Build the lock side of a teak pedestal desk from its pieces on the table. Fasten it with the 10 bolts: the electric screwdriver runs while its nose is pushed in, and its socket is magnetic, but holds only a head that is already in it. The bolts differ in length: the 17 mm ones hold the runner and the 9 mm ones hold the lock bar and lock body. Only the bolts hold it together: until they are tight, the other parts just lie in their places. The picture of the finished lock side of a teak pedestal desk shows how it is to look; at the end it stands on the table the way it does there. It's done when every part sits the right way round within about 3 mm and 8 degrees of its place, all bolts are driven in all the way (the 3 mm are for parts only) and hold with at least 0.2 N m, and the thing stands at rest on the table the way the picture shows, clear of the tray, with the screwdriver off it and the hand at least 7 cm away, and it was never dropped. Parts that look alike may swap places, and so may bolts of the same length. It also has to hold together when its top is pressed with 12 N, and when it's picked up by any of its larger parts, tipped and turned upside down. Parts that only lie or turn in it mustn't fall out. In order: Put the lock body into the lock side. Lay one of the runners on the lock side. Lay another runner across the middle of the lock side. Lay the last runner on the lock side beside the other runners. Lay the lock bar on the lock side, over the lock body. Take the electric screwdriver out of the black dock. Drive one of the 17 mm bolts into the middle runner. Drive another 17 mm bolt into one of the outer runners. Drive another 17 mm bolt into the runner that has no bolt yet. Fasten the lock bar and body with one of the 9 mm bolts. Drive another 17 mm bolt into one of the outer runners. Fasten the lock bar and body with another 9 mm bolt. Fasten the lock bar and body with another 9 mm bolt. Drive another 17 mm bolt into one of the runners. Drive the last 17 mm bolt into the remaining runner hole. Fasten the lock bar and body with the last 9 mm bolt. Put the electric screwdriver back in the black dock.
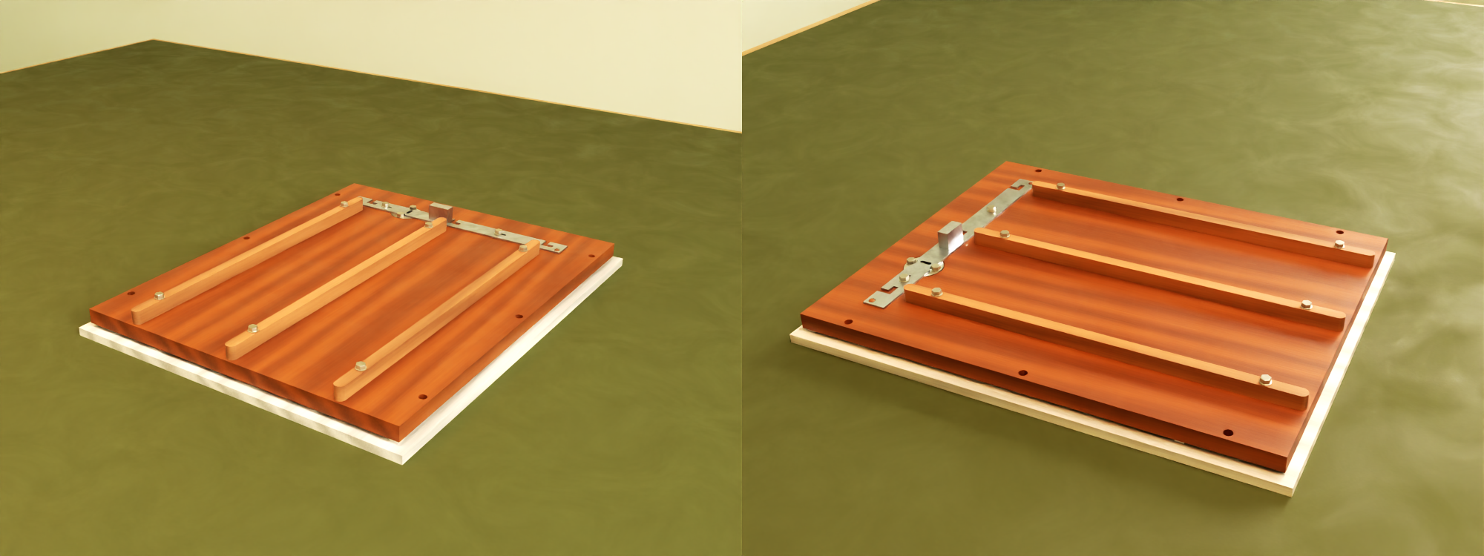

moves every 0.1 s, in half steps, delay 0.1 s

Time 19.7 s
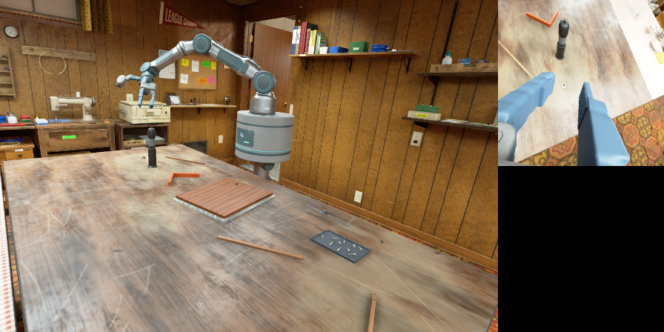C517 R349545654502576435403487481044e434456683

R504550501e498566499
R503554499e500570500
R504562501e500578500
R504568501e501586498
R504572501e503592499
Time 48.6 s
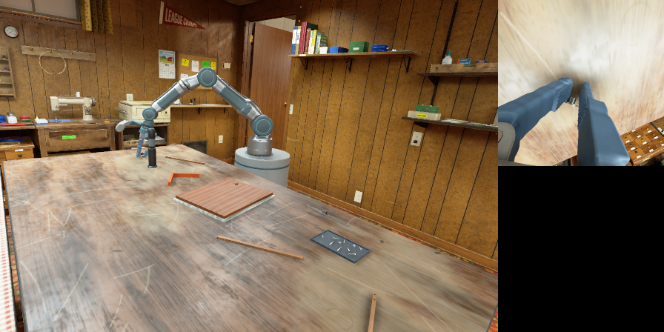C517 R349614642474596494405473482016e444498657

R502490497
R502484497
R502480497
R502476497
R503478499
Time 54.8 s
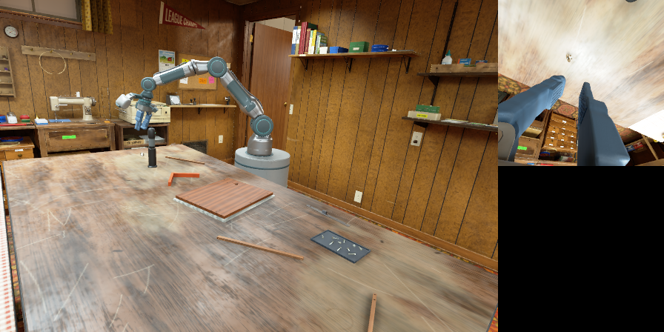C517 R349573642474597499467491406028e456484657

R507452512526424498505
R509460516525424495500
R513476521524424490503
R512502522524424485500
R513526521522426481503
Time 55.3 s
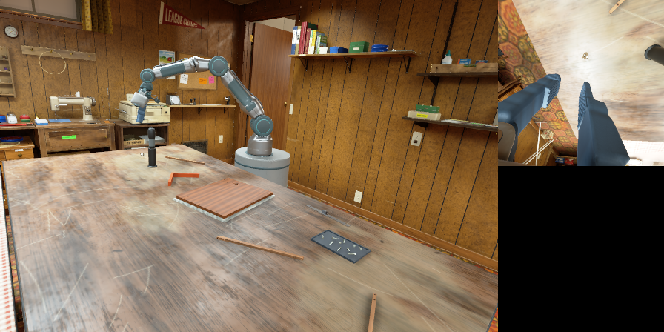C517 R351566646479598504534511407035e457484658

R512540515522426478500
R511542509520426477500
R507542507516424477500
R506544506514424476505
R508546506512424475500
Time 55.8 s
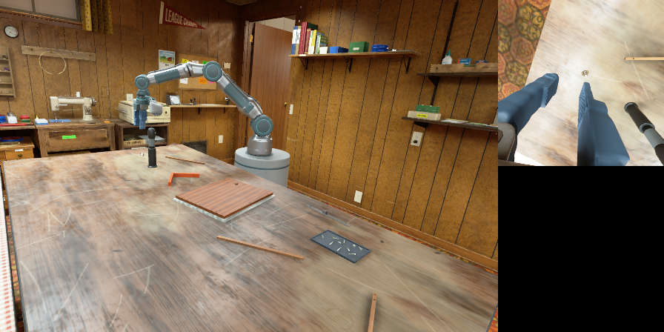C517 R352577649494599510587510451043e448492656

R511548502511426476500
R511548502507428476500
R508550503505432474500
R505554503504438476500
R503556502503450481500
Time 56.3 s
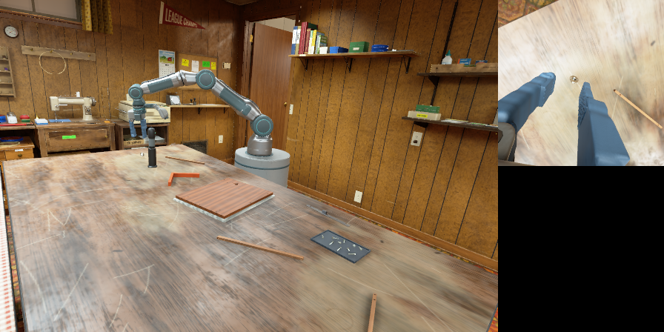C517 R353591650508598517599490512043e440503654

R503554502502472489500
R503552502
R504546501
R504536498500500500500
R504526498
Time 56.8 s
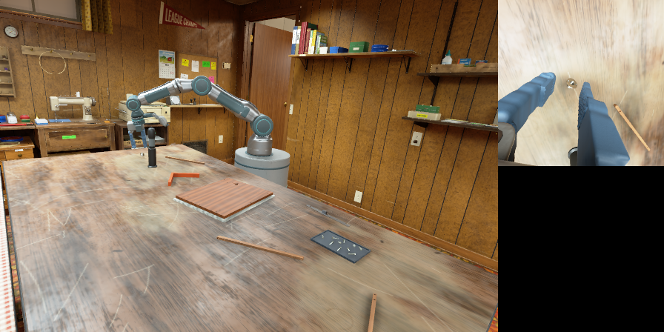C517 R354604650511598519596485525043e436510653

R504518498
R503508499
hold
hold
hold
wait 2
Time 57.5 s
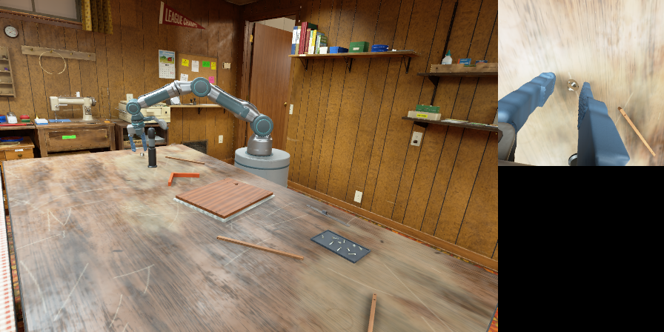C517 R354607650511598519596485525043e435511653

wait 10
R504496501499506502496
R505496503499514502500
R507498504500526500491
R507500504500534500500
R507500504500536500497
R507500507501532503500
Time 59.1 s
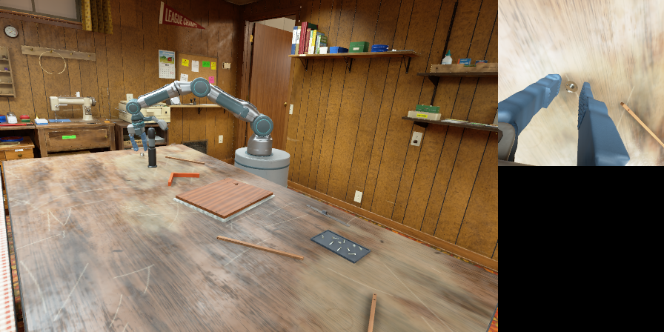C517 R355607651514598516599485502031e435512654

R507504504502526501500
R506506502500516500500
R503508499500508500500
R503510502
R503508499
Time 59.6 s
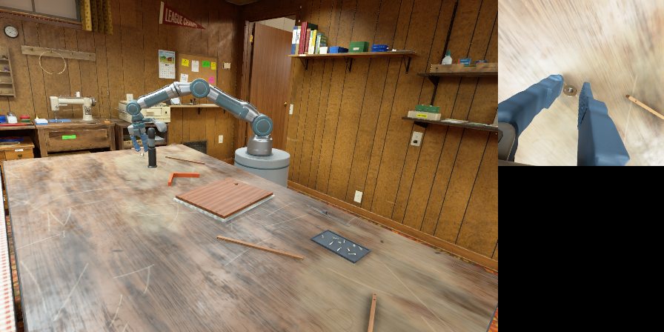C517 R355609651516598514598486489031e434513655

R503506499
R504504498
R504506498
R503504499
R502504501
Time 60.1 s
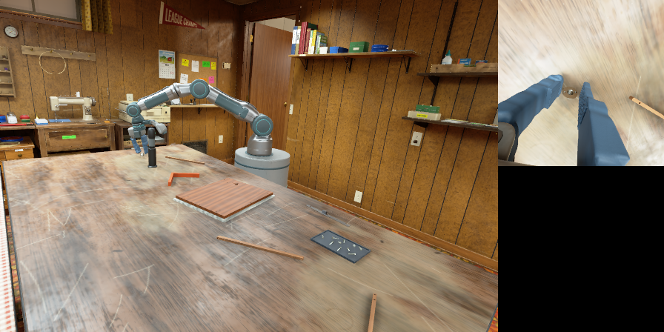C517 R355611651516598514598486489031e433514655

R502504501
R503506499
R504506498
R504504501
R503502502
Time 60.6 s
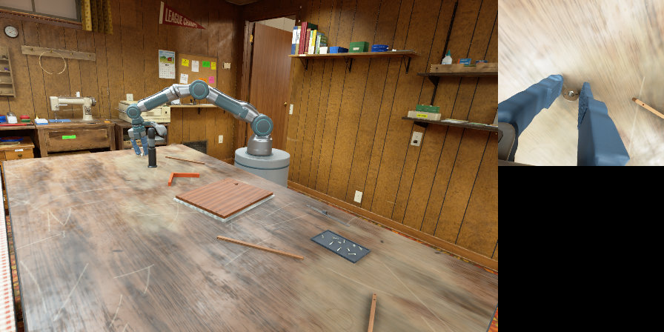C517 R355613651516598514598486489031e433515655

hold
R502500501
R502502501
R502502501
R503502499
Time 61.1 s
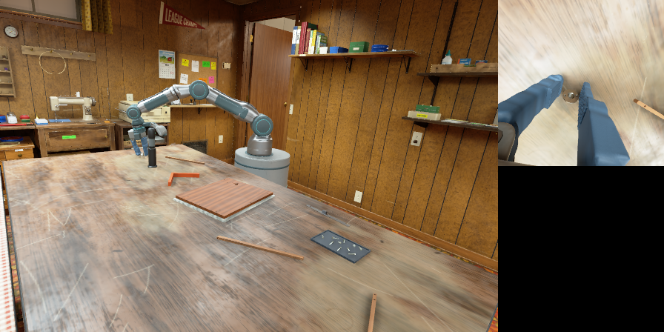C517 R355614652516598514598486489031e433515655

R503496499
hold
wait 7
R501496498
hold
R501496498500500500491
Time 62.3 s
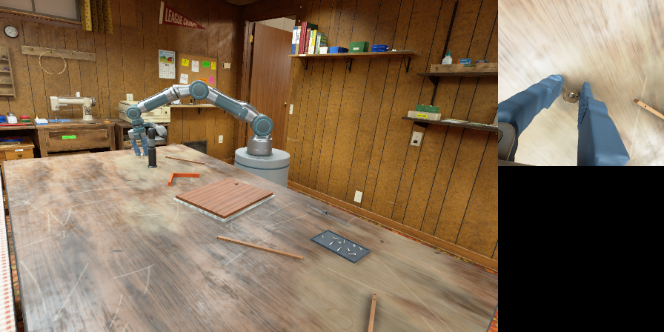C517 R355614651516598514598486489031e433516655

hold
hold
R503498499500500500494
hold
hold
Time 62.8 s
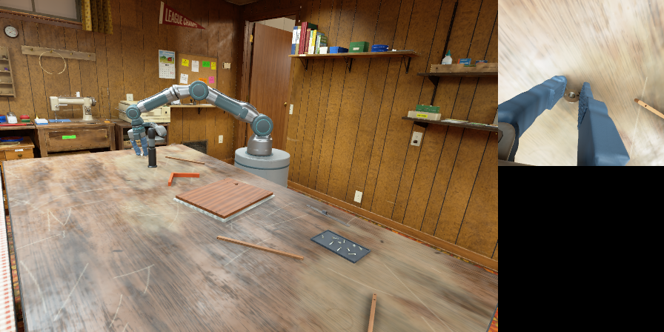C517 R355614651516598514598485489026e432516655

hold
hold
hold
hold
hold
hold
R502496501
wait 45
R503492499
R503486499
R503480499
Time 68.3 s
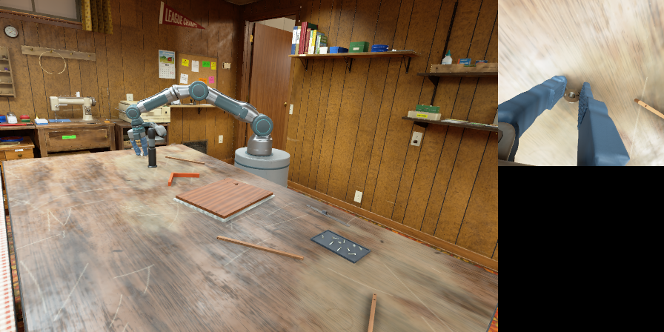C517 R355614651516598514598485489026e433516655

R503478499
R502478501
R502480501
hold
hold
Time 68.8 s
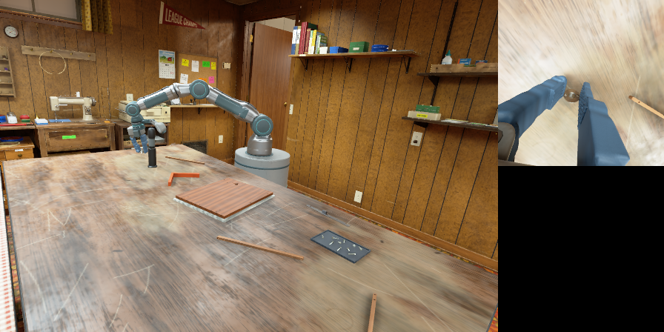C517 R355609651516598514598485489026e433514655

hold
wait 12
R503492502
R503476502
R503458502
R504436501
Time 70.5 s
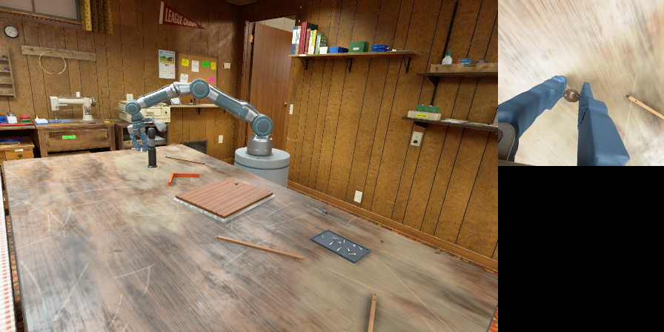C517 R355605652516598514598485489026e434512655

R504422498499502502500
R504406498493510507500
R505398496488520511500
R515396488482526512500
R528402473480526508500
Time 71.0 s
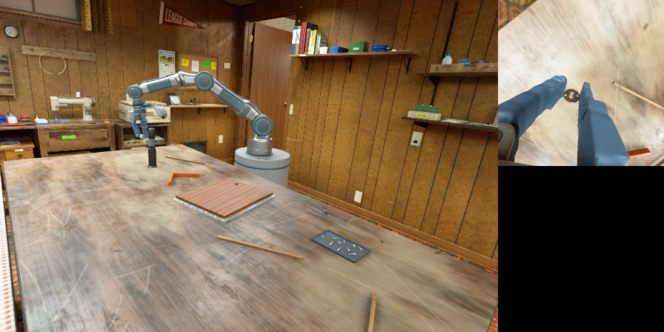C517 R356583651511599505597491478026e442500658

R546416456478526504500
R561432445478526497500
R575456435478526490500
R584476429477526484500
R588492426475528481500
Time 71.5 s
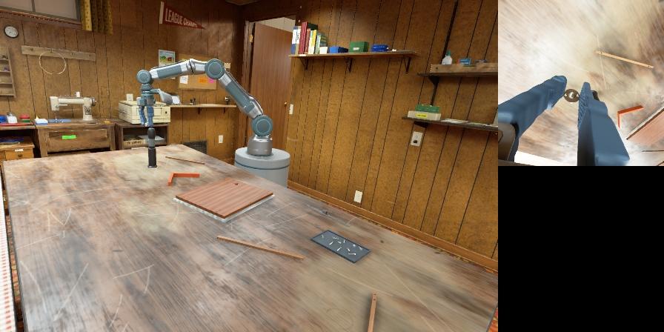C517 R371568636512598484589482458026e455485659

R588494429476530479500
R590496430478532476500
R591494429477532473500
R593496425478534471500
R592496424481534468500
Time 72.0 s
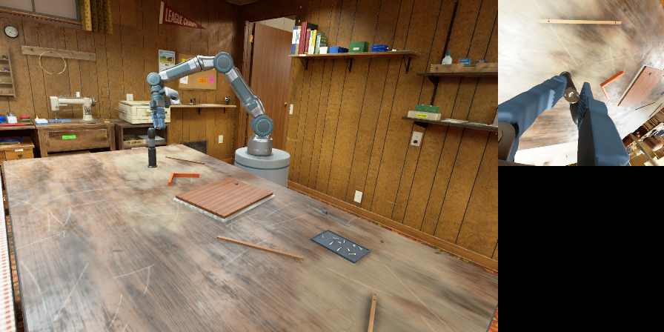C517 R395567616525588459565453440026e466476658

R593496425482534466500
R592498427483536464500
R592502431484536463500
R589504435485534461500
R587502435487532458500
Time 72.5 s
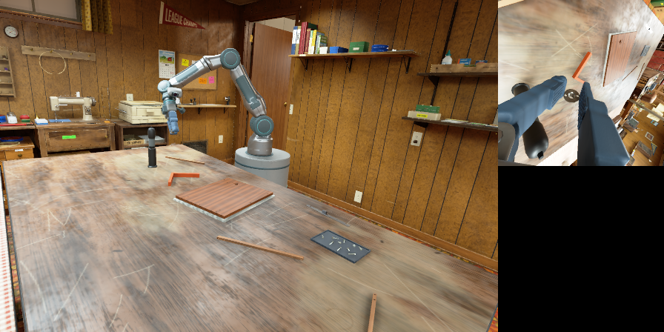C517 R415568600533573440530432434026e474472656

R585502434490532457500
R584508431493530457500
R587514431496528456500
R586518432500526454500
R584520436501526452500
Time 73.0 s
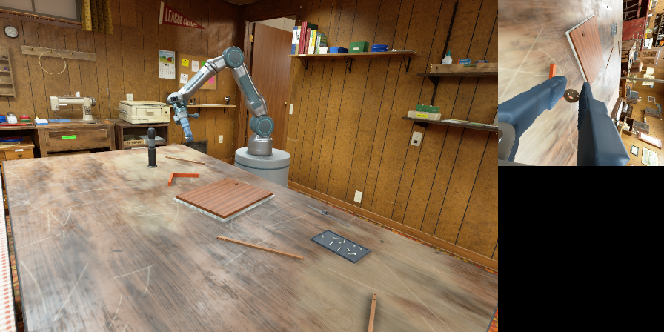C517 R436570582541555427484426435026e477471652

R583522437502524453500
R584526436505522453500
R587526435507520454500
R589528435508518455500
R588528434511516459500
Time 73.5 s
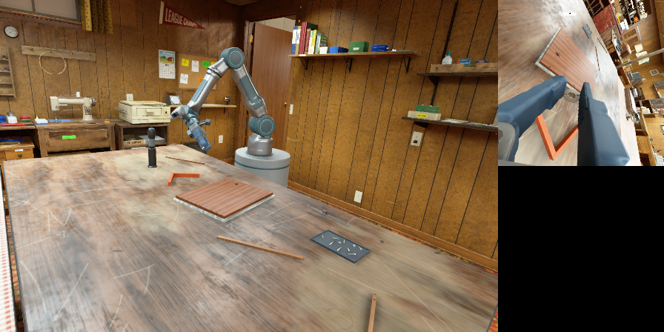C517 R457577566545541421444444439026e477473643

R586528432512514460500
R586528432513510463500
R585526434513508466500
R582528439513504470500
R577530443513504473500
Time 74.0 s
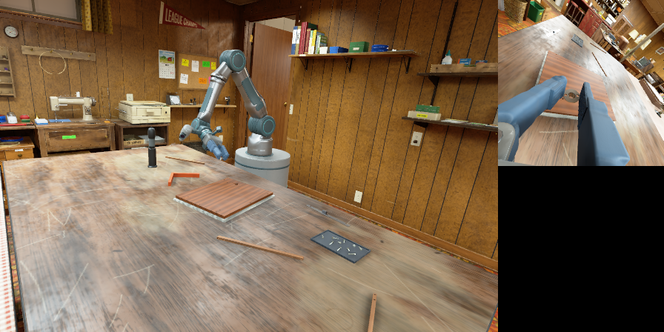C517 R480585547551534421424474440026e479477629

R567536451513502477500
R558540460511502481500
R544544470511502483500
R533546479510504485500
R519542489509504489500
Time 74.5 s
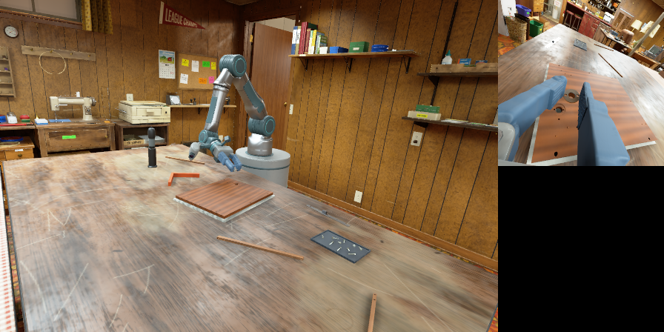C517 R491594538554534423420491440026e479484615

R509538497507504493500
R503530499
R502524501501500498500
hold
R501502503
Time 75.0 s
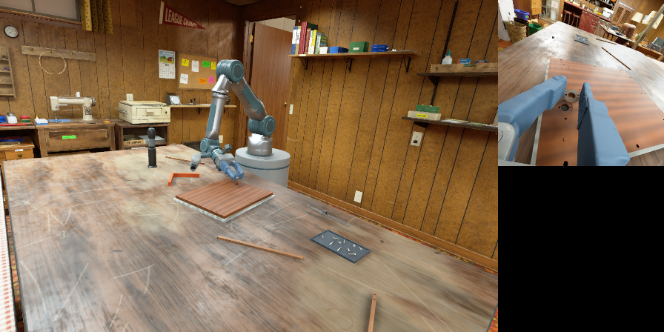C517 R493602538554534423419496441026e476490611

hold
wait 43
R501500503502500501500
R503504507503498502500
R504506508507496504500
R504508508507496504500
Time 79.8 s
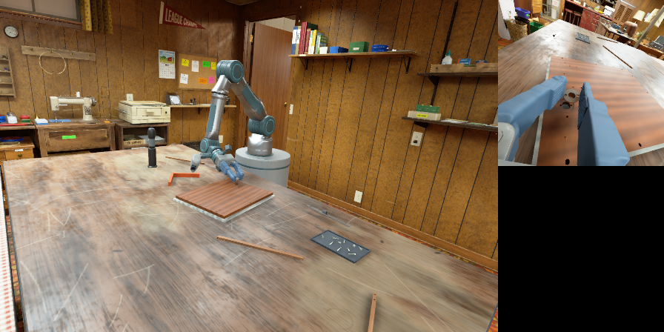C517 R493603538555537425420497440026e477489611

R504510505505498503500
R502510504
R501506503
R498502503
R498502503
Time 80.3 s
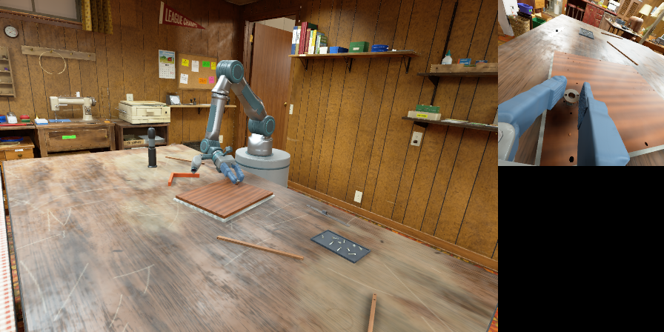C517 R493606539555539426421497439026e476490610

R501502503
R502502501
R502502501
R502502501
hold
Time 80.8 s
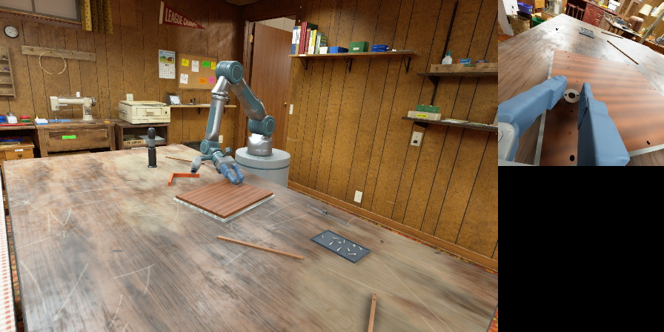C517 R493607539555539426421497439026e476491609

hold
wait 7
R502498501500500500514
hold
R501496503
R501496503500500500490
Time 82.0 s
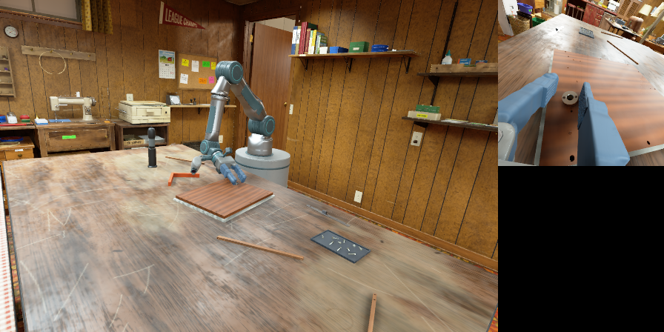C517 R493607539555539426421497439039e476491610

R499496502
hold
R500496500500500500504
R500494500
R498490499500500500507
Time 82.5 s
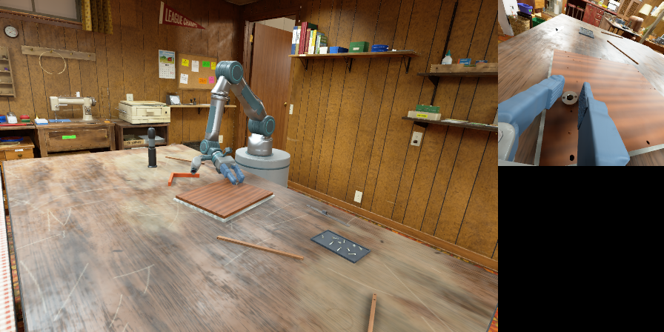C517 R493606539555539426421497439029e476491610

R496484499
R497476501
R499470502
R502472501
R502482501
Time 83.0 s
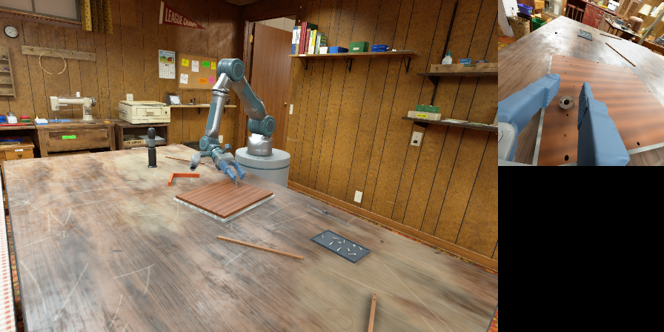C517 R492601538555539426421497439036e478487613

hold
hold
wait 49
R501496503498496503500
R501496503495490511500
R499496504491484518500
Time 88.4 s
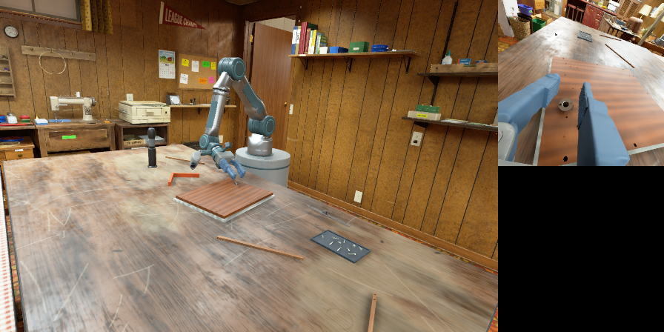C517 R492600538556539427422495438036e479486613

R500498507486480524500
R500498507484474530500
R500500507481470535500
R501500506479466539500
R500500507477464538500
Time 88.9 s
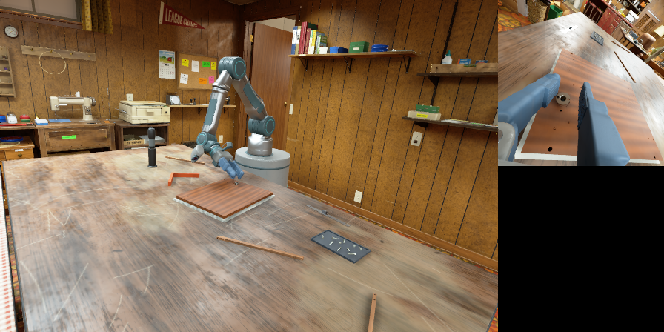C517 R492601540560546435445465424036e479485614

R499498504477462538500
R501498506477462538500
R499498504477462538500
R498500506476462537500
R497500505477460535504
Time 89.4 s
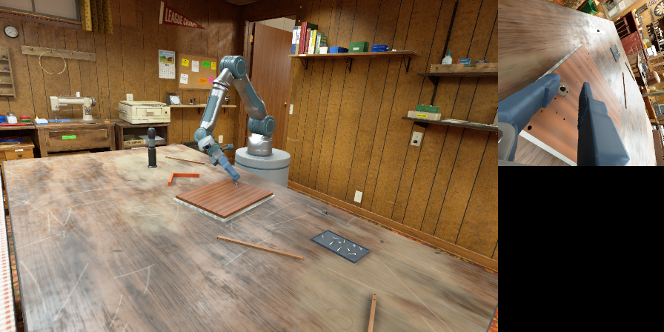C517 R492601541564554445484439422036e481484614

R499500504477460535500
R499500502477460535500
R496504499477460535500
R496504499478458533500
R497504501476456532500
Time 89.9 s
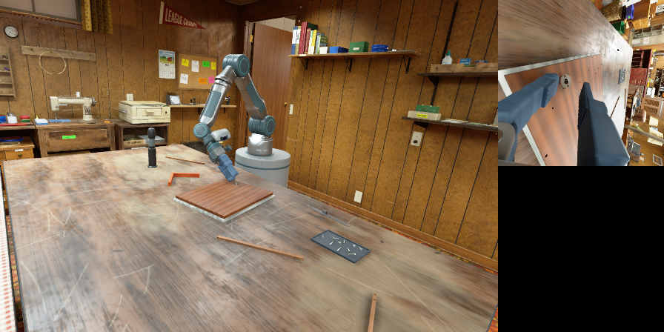C517 R491601542563564456531428438039e484482615

R499502502474454531500
R500500500474454531503
R502498501477454530503
R501496503478456529503
R501496503479454527503
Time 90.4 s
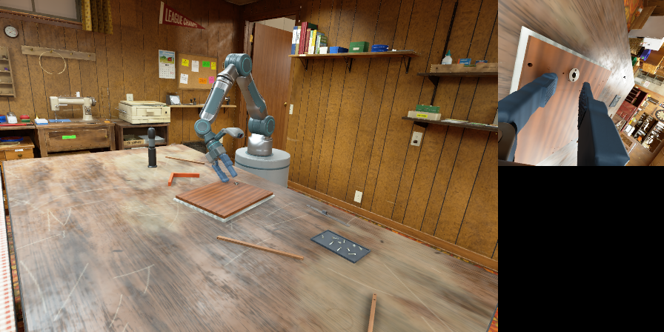C517 R491601541559574467569433474043e488481614

R501496503479454527495
R501496503481454528500
R501496503482452527500
R501498503482452527500
R502498501483450525500
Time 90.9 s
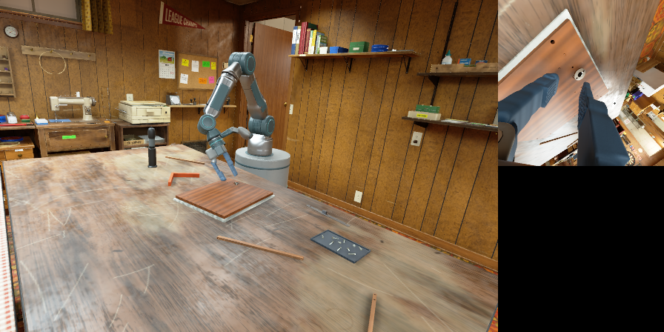C517 R491601542552582477585451518038e492479614

R503496502483450525500
R501496503483450525500
R501496503484450523504
R501496503486450522500
R503498502486448522500
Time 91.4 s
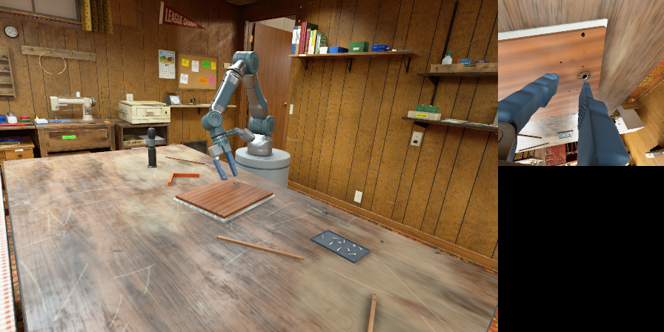C517 R491601542541590486573477564042e496478613

R503498502487448523500
R503498502488448521500
R503498502489448519500
R505498503489446519500
R505498503491446521503
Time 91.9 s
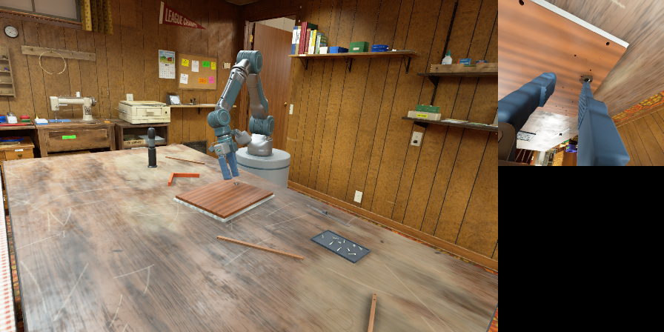C517 R492601542530595492542495591042e501477613

R504500505492446519500
R504500505493446517500
R503500507493446517495
R504500505493446517500
R502500504494446516500
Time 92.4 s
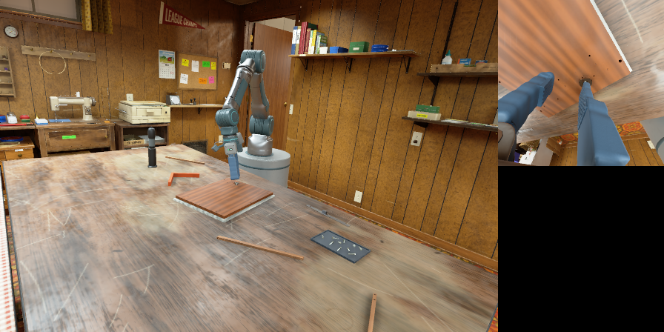C517 R493602542516599497489505599039e505476613

R503500502497448515500
R505500503497450515500
R504500505498454513500
R502500504498460511500
R501502503499466509500
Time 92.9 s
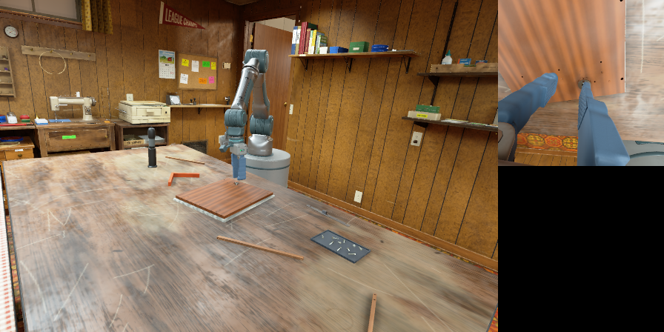C517 R494603543506600500451503587040e509475612

R502502504499472509500
R502502504500478507500
R501500503499484504500
R499502502501490503500
R499504502499494502500
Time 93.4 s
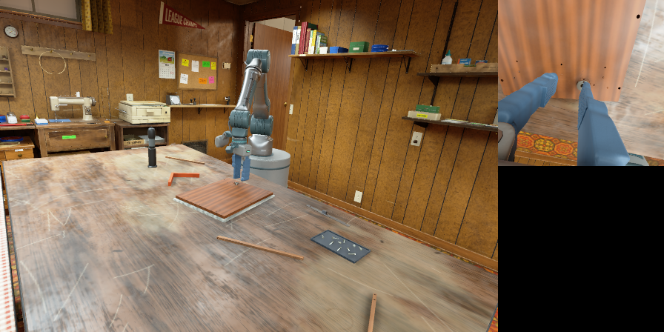C517 R494604543501600500433500575040e510476612

hold
R501498503500500500500
hold
hold
hold
